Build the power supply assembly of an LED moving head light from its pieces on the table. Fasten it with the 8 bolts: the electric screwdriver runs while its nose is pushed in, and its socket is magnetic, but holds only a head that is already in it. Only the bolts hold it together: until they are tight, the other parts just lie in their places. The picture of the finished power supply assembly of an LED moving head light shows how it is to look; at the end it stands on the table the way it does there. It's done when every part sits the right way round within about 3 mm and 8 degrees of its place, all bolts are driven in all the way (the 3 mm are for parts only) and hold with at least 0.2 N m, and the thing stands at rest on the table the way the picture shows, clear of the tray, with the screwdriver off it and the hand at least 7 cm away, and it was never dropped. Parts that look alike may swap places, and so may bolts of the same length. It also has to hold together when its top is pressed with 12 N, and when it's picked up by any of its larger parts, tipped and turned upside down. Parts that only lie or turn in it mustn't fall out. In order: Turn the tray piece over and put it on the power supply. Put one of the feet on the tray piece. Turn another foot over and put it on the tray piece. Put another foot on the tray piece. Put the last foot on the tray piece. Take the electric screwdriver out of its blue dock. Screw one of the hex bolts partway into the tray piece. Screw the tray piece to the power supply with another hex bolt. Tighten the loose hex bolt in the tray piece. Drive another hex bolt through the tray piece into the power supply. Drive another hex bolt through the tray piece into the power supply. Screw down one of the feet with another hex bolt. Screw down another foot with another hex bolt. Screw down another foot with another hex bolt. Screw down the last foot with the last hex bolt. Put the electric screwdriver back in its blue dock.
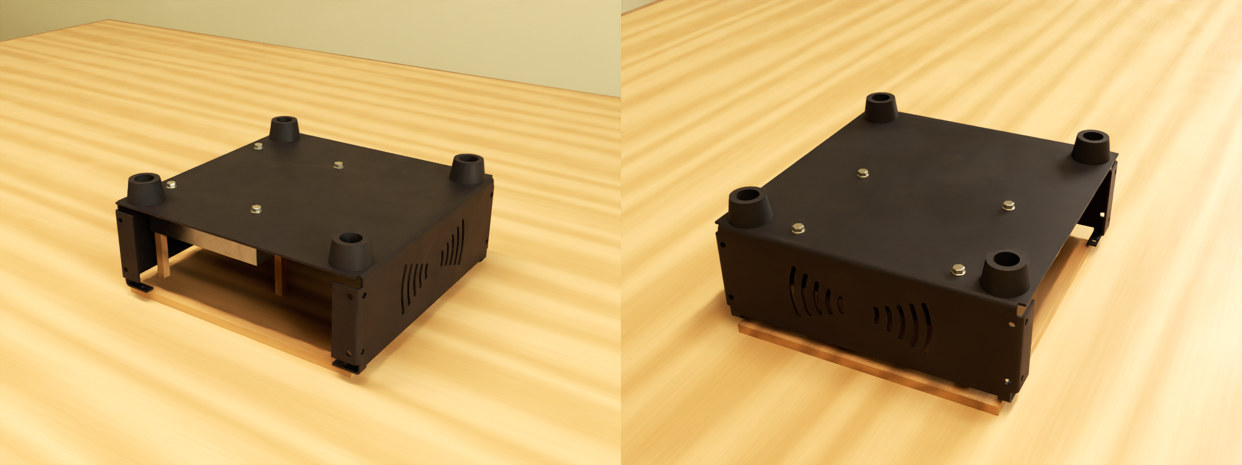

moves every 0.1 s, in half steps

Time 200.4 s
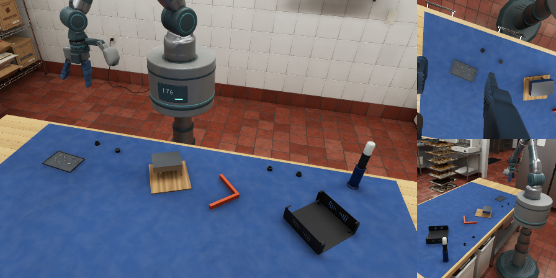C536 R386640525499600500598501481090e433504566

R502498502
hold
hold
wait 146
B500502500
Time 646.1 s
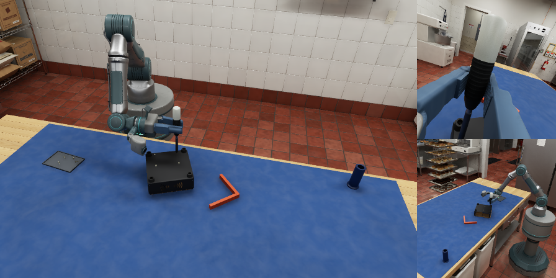C536 R485669495599502489489501401026e417590558

hold
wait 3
R500498504
R500500504498500498500
R500504502
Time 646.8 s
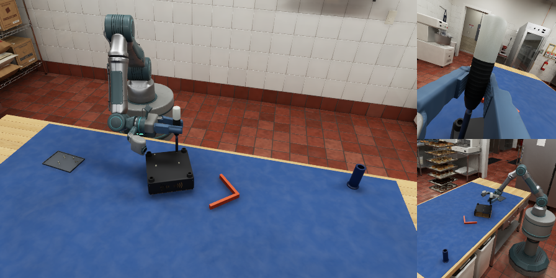C536 R484669496599502489489500401026e417591558

R500506500
R500506502
hold
R500504502
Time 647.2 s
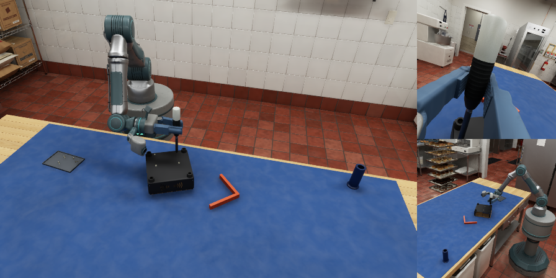C536 R484669496599502489489500401026e417591557

hold
R500504502
hold
hold
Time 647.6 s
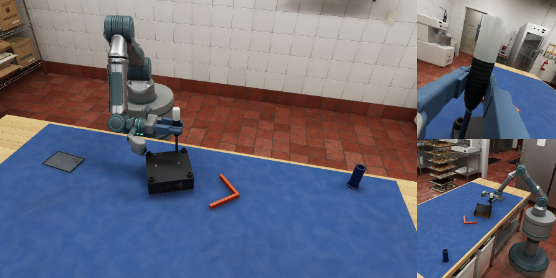C536 R484670495599502489489500401026e417591557

hold
hold
R502504502
hold
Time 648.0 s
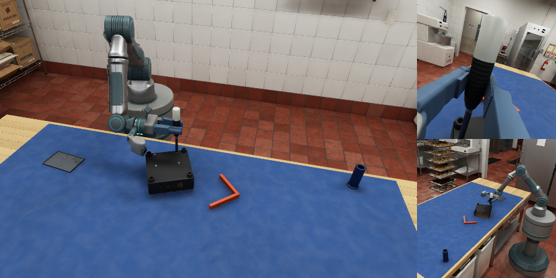C536 R484670495599502489489500401026e417591557

hold
R500504502
hold
hold
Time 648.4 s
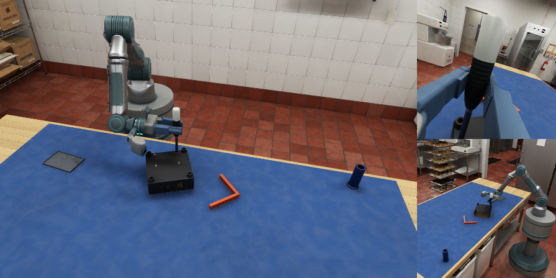C536 R484670495599502489489500401026e417591557

hold
hold
hold
hold
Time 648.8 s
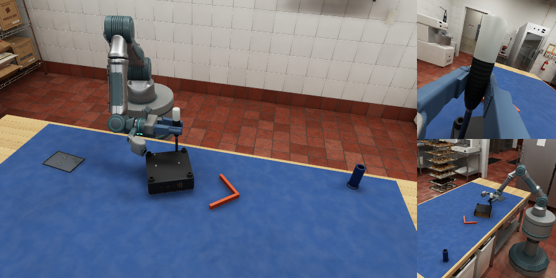C536 R484670495599502489489500401026e417591557

hold
hold
hold
R502504502
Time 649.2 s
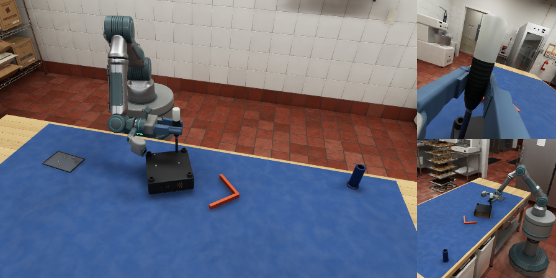C536 R484670495599502489489500401026e417592557

hold
hold
hold
hold
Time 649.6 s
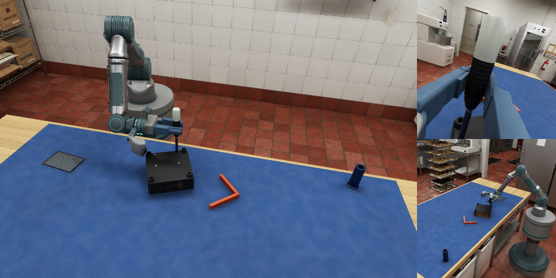C536 R484670495599502489489500401026e417592557

R500504502
hold
hold
hold
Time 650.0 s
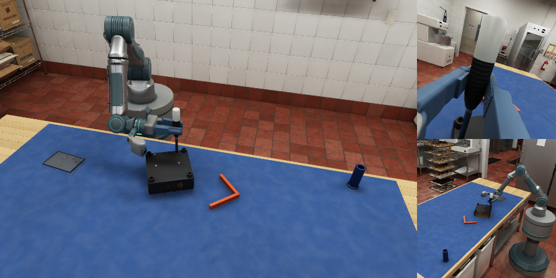C536 R484670495599501489489500401026e417592556

hold
R500504502
hold
hold
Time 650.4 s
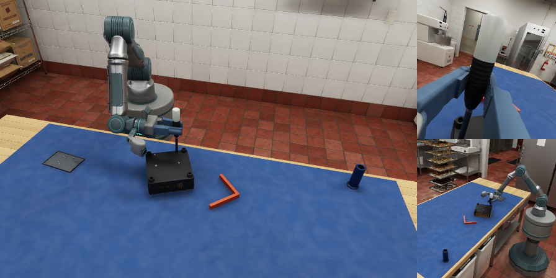C536 R484670495599501489489500401026e417592556

R500504502
hold
R502504502
hold
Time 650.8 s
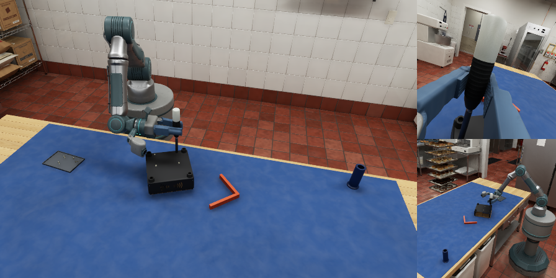C536 R484671495599501489489500401026e417592556

hold
hold
R500504502
hold
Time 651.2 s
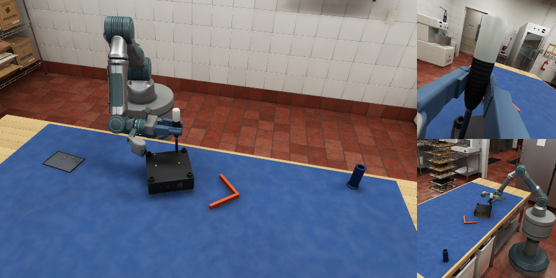C536 R484671495599501489489500401026e417592556

hold
hold
hold
hold
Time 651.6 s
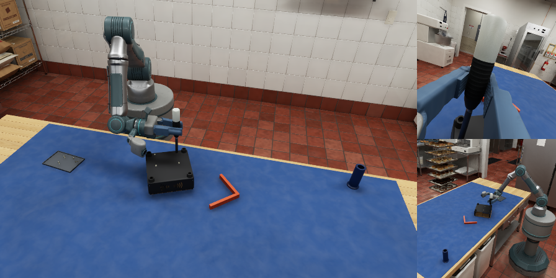C536 R484671495599501489489500401026e417592556

hold
hold
hold
hold
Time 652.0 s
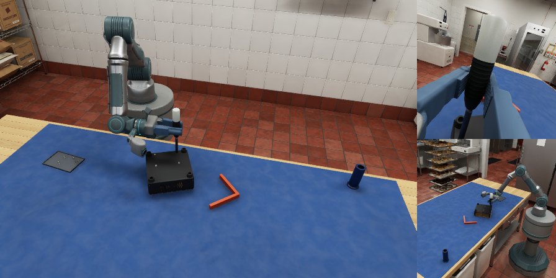C536 R484671495599501489489500401026e417592556

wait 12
R500500502
R500494502
R502486502
R502482502
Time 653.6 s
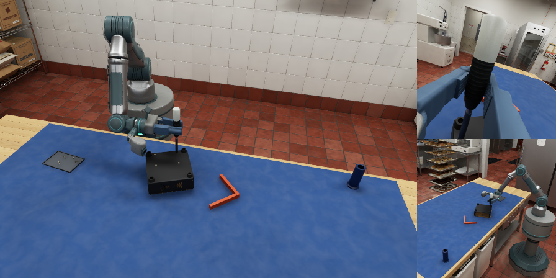C536 R484670495599502489489500401026e417591557

R502472504
R504464504
R504466502
R502478502
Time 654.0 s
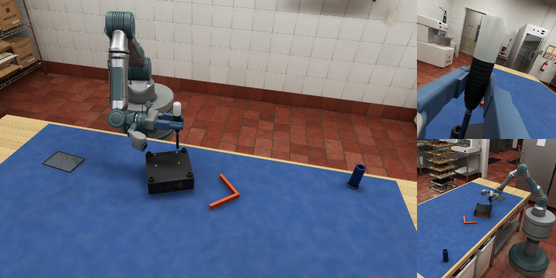C536 R485664496599501489489500401026e417588560

hold
hold
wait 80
R490494501
R468488501500502502500
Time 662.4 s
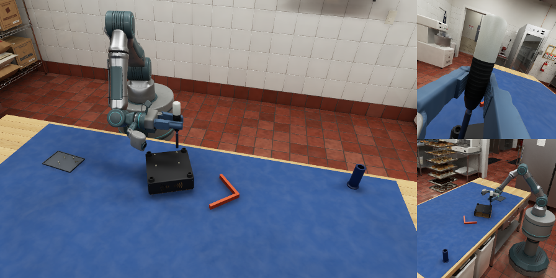C536 R484663495599501489489500401026e417588561

R442482498500504502500
R420478496500506500500
R408478493500506500500
R400480494498506500500
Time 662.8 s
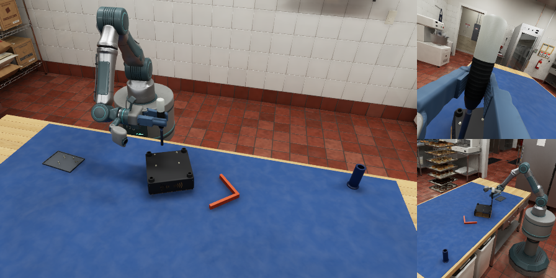C536 R467660494599502485485499401026e409585564

R396482494498506500500
R394484493500506500500
R396486494500506500500
R398488494500506500500
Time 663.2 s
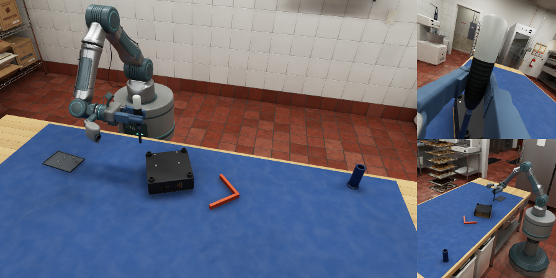C536 R444657493598502480480499402026e398585566

R398492494500506500500
R396494494500508500500
R396498494500508500500
R396498494500506502500
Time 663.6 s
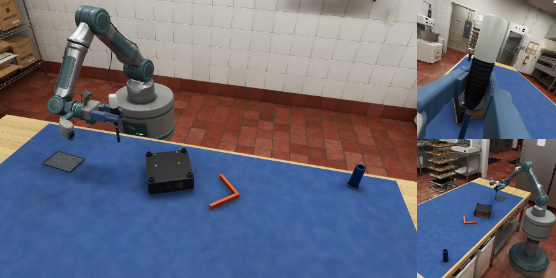C536 R422657491597502475475499403026e387586568

R396504492500506502500
R398512492500506500500
R402524492502508500500
R404536492502508500500
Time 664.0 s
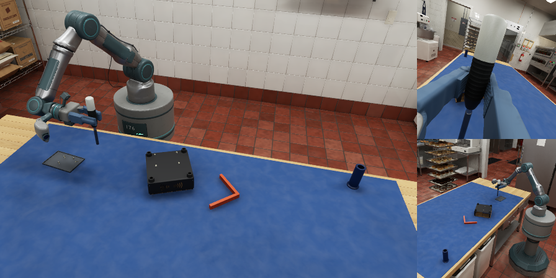C536 R402660490596503471471499404026e376592567

R408546493502506502500
R412554493500506502500
R418562494502506502500
R424566494502506500500
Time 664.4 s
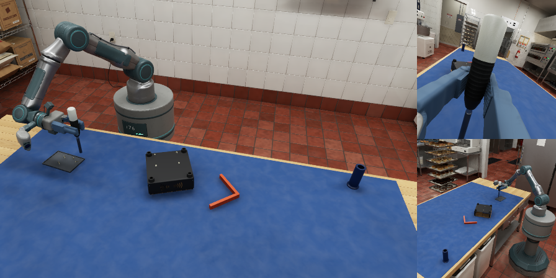C536 R381673488594505466466500406026e364603564

R432562495502506500500
R448548497
R466532499500504502500
R486514501
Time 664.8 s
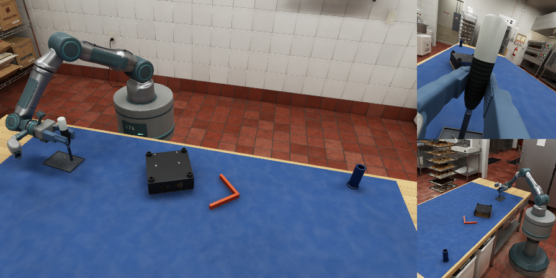C536 R370683488593505464464500407026e355613562

R498502502
hold
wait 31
R504498502
R510502505
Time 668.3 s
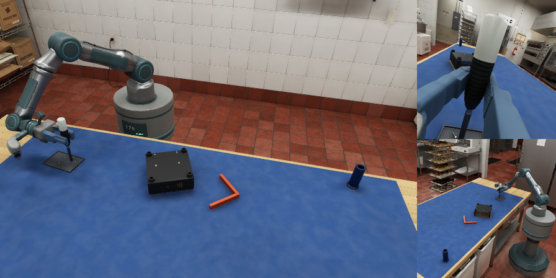C536 R370683488593505463463500407026e355613562

R513504509
R515506512
R513504509
hold
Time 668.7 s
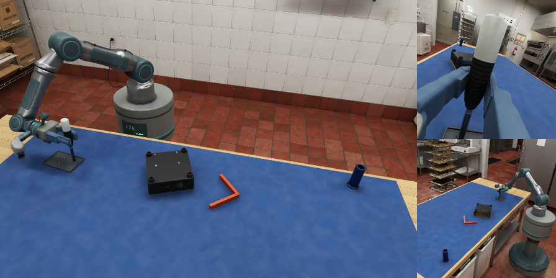C536 R373685489593505463463500407026e355613562

R504498502502498500500
hold
R504496502500500500500
hold
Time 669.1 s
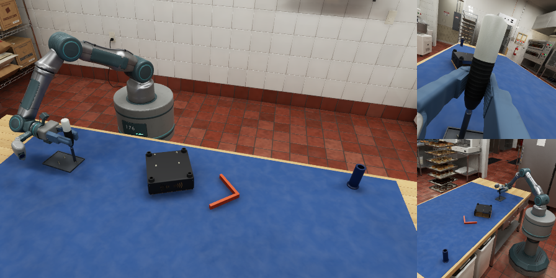C536 R373685489593505464464501407026e355613562

R502496502
hold
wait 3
R502498502
R502500502
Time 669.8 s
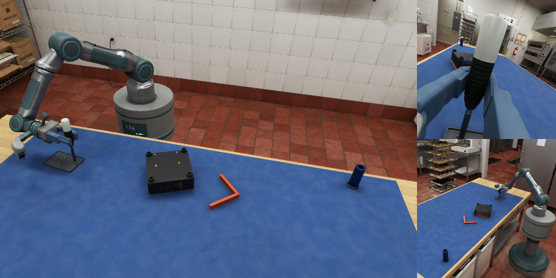C536 R373685490593505464464500407026e355613562

R502500500
R504500500
R504502500
R504502500
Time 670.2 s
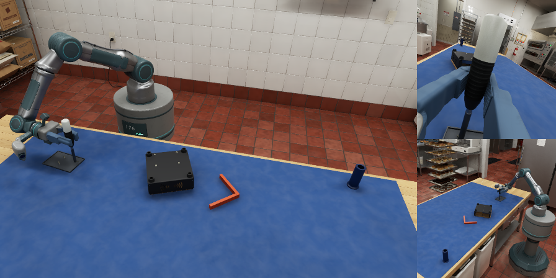C536 R373686489593505464464500407026e355613562

R502496502
hold
hold
hold
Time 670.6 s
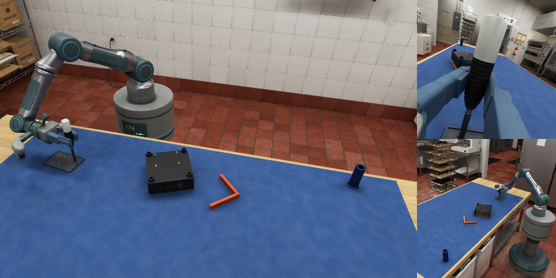C536 R373686489593505464464500407026e355613562

hold
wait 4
R502498500
R504500500
R502496502
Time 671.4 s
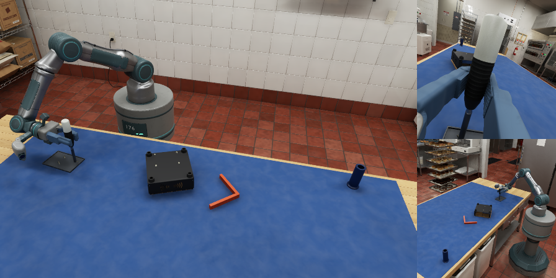C536 R373686489593505464464501407026e355613561

R502496502
hold
hold
hold
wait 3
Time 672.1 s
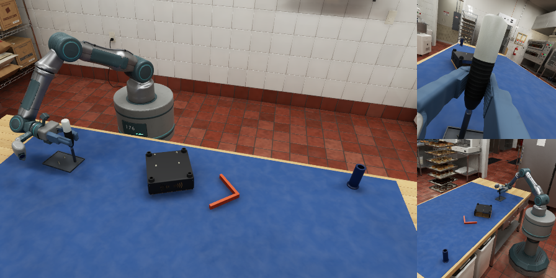C536 R373686489593505464464500407026e355613562

hold
R502496500500502500500
R502498500500506500500
R500500498500512500500
R497500494500522500500
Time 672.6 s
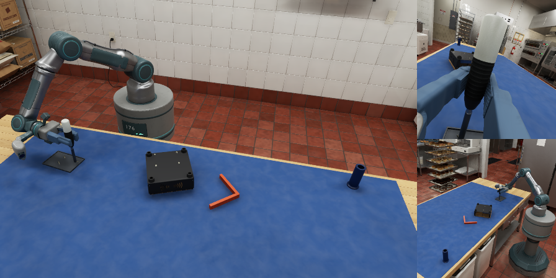C536 R373686489591505460460501409026e355612562

R493500491500532500500
R491498489500536500500
R491498491500536500500
R491498491500534500500
